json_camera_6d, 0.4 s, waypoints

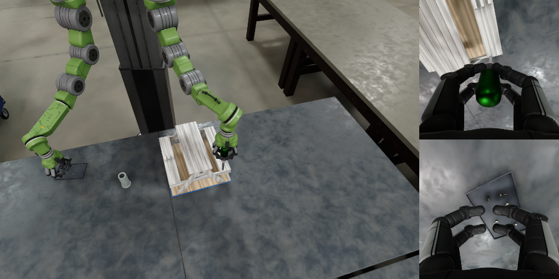R -759 166 1288, 4 64 77, 34 -73 59, 11, tips 19 -14 131, 18 14 131, -18 13 131, -18 -13 131. L 64 67 1109, -4 63 77, 100 3 3, 9, tips 20 12 143, 18 -13 143, -18 -11 143, -18 13 143. Base. Camera 1909, 0 -62 -78
{"right": {"position": [-0.759, 0.166, 1.288], "rotation": [-0.939, -0.238, 0.247, 0.341, -0.732, 0.590], "gripper": 0.011, "thumb": [0.019, -0.014, 0.131], "index": [0.018, 0.014, 0.131], "middle": [-0.018, 0.013, 0.131], "ring": [-0.018, -0.013, 0.131]}, "left": {"position": [0.064, 0.067, 1.109], "rotation": [-0.001, -0.774, 0.633, 0.999, 0.027, 0.035], "gripper": 0.009, "thumb": [0.020, 0.012, 0.143], "index": [0.018, -0.013, 0.143], "middle": [-0.018, -0.011, 0.143], "ring": [-0.018, 0.013, 0.143]}, "base": [0.000, 0.000, 0.000]}

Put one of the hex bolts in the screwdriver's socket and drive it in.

{"right": {"position": [-0.760, 0.166, 1.288], "rotation": [-0.939, -0.237, 0.247, 0.340, -0.732, 0.590], "gripper": 0.011, "thumb": [0.019, -0.013, 0.131], "index": [0.018, 0.014, 0.131], "middle": [-0.018, 0.013, 0.131], "ring": [-0.018, -0.013, 0.131]}, "left": {"position": [0.065, 0.068, 1.111], "rotation": [-0.001, -0.774, 0.634, 0.999, 0.027, 0.034], "gripper": 0.000, "thumb": [0.018, -0.004, 0.134], "index": [0.018, 0.015, 0.128], "middle": [-0.018, 0.013, 0.128], "ring": [-0.018, -0.015, 0.127]}, "base": [0.000, 0.000, 0.000]}
